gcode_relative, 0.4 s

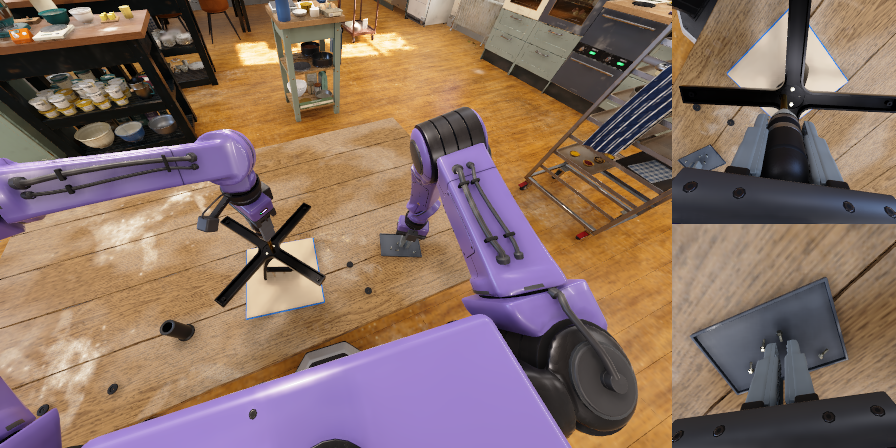R 440 -371 28, -6 3 -100, -50 -87 0, 10. L 440 71 310, 1 0 -100, 82 57 1, 35. Base. Camera 118 -19 751, 54 -15 -83, -27 -96 0

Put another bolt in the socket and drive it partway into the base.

T1 G91 G1 X0.0 Y0.0 Z0.0 A0.0 B0.0 C0.0 S9.9
T2 G91 G1 X-0.5 Y0.1 Z0.2 A0.0 B0.0 C0.0 S24.7
